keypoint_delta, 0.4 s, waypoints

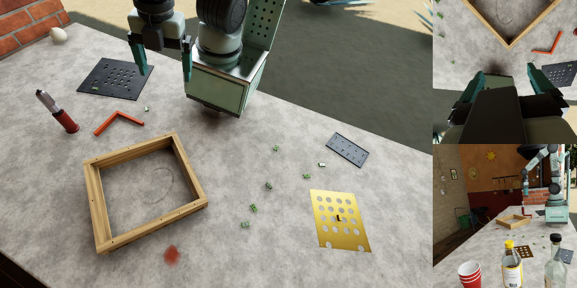R -100 299 393, -1 100 0, -99 -1 13, 94. Camera 644, 5 84 54, 100 -6 0

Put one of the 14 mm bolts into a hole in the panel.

R646515495499499538502500463
